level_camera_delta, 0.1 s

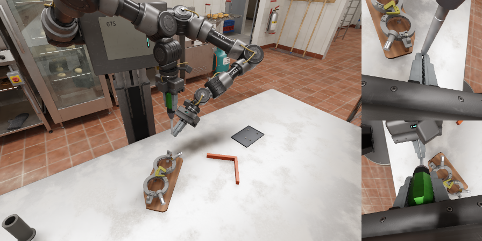R -47 399 647, 0 100 0, 72 0 -69, 33. L -37 553 656, -60 59 -54, -67 0 74, 2. Base. Camera 642, -1 59 81, 100 2 0

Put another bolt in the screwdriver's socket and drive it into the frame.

R500498500500500500468 L500501500500500500515 B500500500
